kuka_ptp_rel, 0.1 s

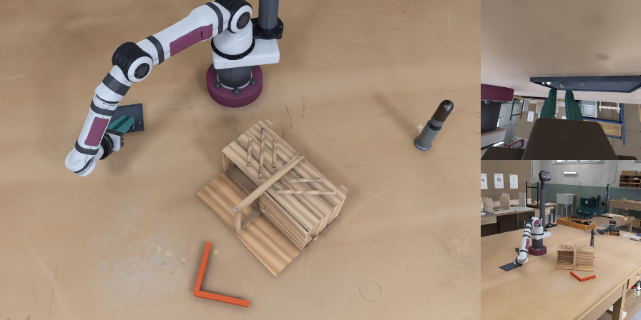R joints 54 75 64 -67 119 -60, 107 -324 26, -80 34 -50, -39 -92 0, 13. Camera 879 -82 1090, -49 5 -87, 13 99 -1

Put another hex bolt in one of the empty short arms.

PTP_REL {A1 -0.21, A2 -0.42, A3 1.34, A4 0.88, A5 -2.24, A6 1.12}
GRIP(12.7)
